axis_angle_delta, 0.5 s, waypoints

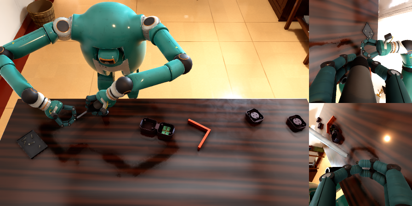R 504 -149 880, 5 70 -72, 60 -59 -53, 0, tips 0 -5 128, 12 4 130, -12 4 130. L 519 -39 995, -5 -70 -72, -14 -71 69, 24, tips 0 22 145, 12 -18 145, -12 -20 147. Base. Camera 1258 241 1935, -64 1 -77, 0 100 1

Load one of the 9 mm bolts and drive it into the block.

right position: -0.1 1.0 1.0; rotation: -0.69 -0.01 -0.73 0.6; thumb: 0.0 0.1 0.0; index: 0.0 -0.2 -0.1; middle: 0.0 -0.1 -0.1
left position: 0.0 0.0 0.1; rotation: 0.94 -0.33 0.04 0.1; gripper: 0.9; thumb: 0.0 -1.8 -0.7; index: 0.0 1.4 -0.6; middle: 0.0 1.4 -0.5
base: 0.0 0.0 0.0
